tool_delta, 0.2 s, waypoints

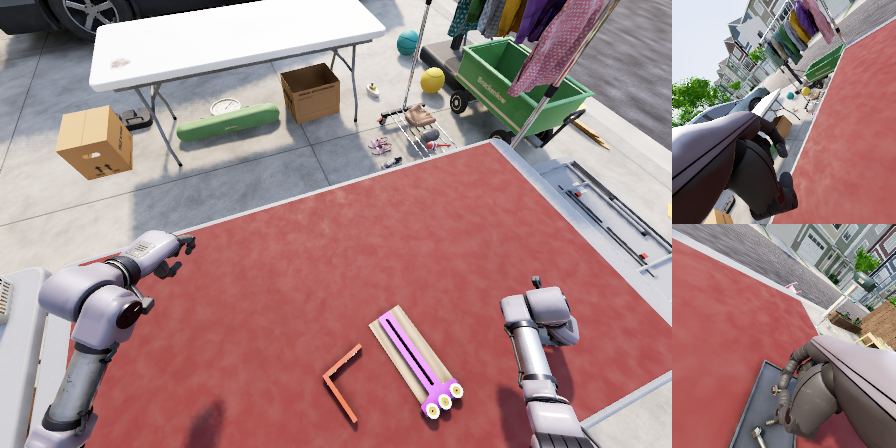R 596 841 173, -1 100 1, 97 1 -25, 0, tips 15 38 108, 21 51 109, 5 44 68, -12 41 61, -27 38 55. L -360 600 280, 0 97 26, -35 24 -91, 9, tips 16 -29 108, 22 -63 110, 5 -43 74, -11 -40 66, -27 -37 59. Base. Head 0 58. Camera 1627, 0 85 53, 100 0 0

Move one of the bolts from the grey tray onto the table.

R504480492500500487500t501503499i500496498m500500499r500500499l500500500 L500500500500500500499t500499500i501500500m500500499r500500499l500500500 E501500
